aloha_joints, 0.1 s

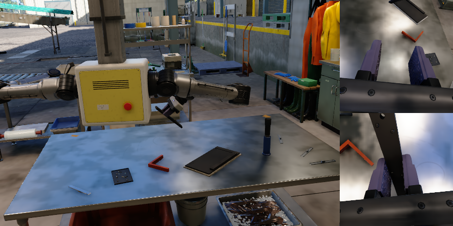R joints 29 75 -48 135 103 -49 -76, 322 -207 262, -1 76 -65, 89 30 34, 21. L joints 46 84 -45 125 150 -55 -70, 370 260 431, 0 -94 -34, -100 -1 2, 44. Torso joints 399. Base. Camera -1419 -291 819, 95 3 -31, 2 -100 -5
[0.802, 1.468, -0.782, 2.186, 2.621, -0.959, -1.219, 0.47, 0.504, 1.310, -0.838, 2.364, 1.805, -0.855, -1.325, 0.22, 0.399, 0.000, 0.000, 0.000]

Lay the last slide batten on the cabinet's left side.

[0.804, 1.467, -0.782, 2.186, 2.617, -0.962, -1.213, 0.47, 0.472, 1.378, -0.872, 2.392, 1.670, -0.885, -1.345, 0.00, 0.399, 0.000, 0.000, 0.000]
